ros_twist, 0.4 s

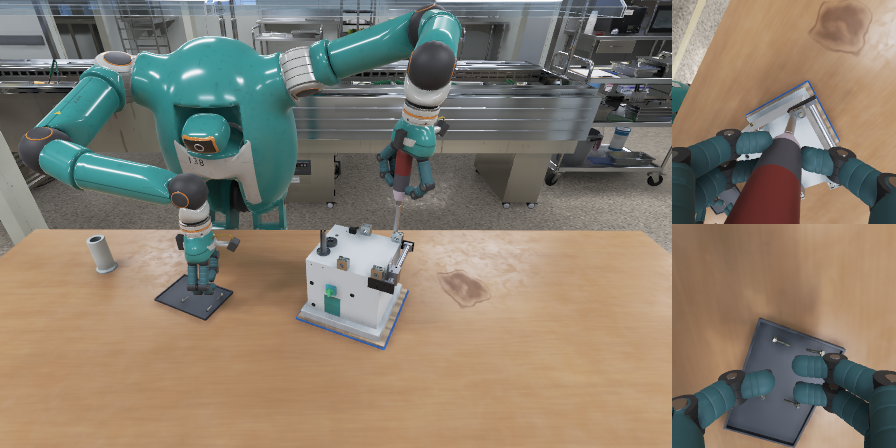R 429 40 44, 0 0 -100, 100 -2 0, 13, tips 0 -16 129, 12 14 131, -12 14 130. L 405 449 272, -13 -8 -99, 83 54 -15, 21, tips 0 19 129, 12 -17 130, -12 -21 129. Base. Camera 1057 323 607, -84 0 -54, 0 100 0

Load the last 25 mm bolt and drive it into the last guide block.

right_twist: {linear: {x: 0.000, y: 0.000, z: 0.000}, angular: {x: 0.00, y: 0.00, z: 0.00}}
right_gripper: {position: 0.012}
right_thumb: {thumb_x: 0.000, thumb_y: 0.000, thumb_z: 0.000}
right_index: {index_x: 0.000, index_y: 0.000, index_z: 0.000}
right_middle: {middle_x: 0.000, middle_y: 0.000, middle_z: 0.000}
left_twist: {linear: {x: 0.003, y: -0.002, z: 0.009}, angular: {x: 0.00, y: 0.00, z: 0.00}}
left_gripper: {position: 0.006}
left_thumb: {thumb_x: 0.000, thumb_y: 0.000, thumb_z: 0.000}
left_index: {index_x: 0.000, index_y: 0.000, index_z: 0.000}
left_middle: {middle_x: 0.000, middle_y: 0.000, middle_z: 0.000}
cmd_vel: {linear: {x: 0.000, y: 0.000}, angular: {z: 0.000}}
